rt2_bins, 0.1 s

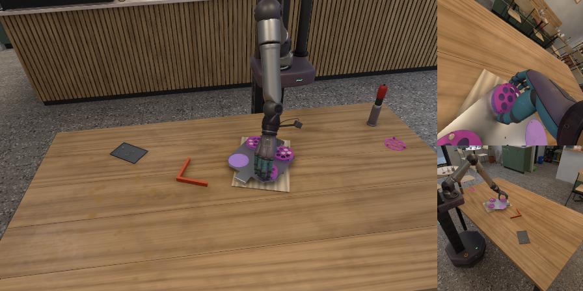R 601 -155 51, 2 0 -100, 92 -38 1, 80, tips 15 -1 124, 21 93 126, 4 95 125, -12 91 122, -28 89 109. Base. Camera 1454 -401 877, -78 5 -62, 10 99 -4

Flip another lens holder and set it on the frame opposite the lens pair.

0 128 128 127 128 128 128 83 128 128 128 128 128 128 128 128 128 128 128 128 128 128 128 128 128 128
